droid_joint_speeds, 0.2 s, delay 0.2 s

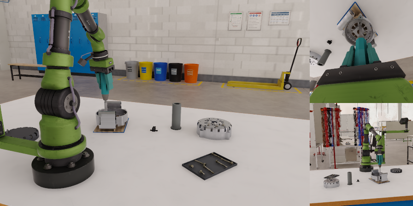R joints 2 7 17 112 -26 60 16, 383 78 182, 20 -5 -98, 19 98 -1, 36. Camera -504 -452 383, 91 31 -26, 33 -94 1

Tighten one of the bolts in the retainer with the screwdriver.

[0.01, -0.05, 0.00, 0.05, 0.02, -0.01, -0.01, 1.00]
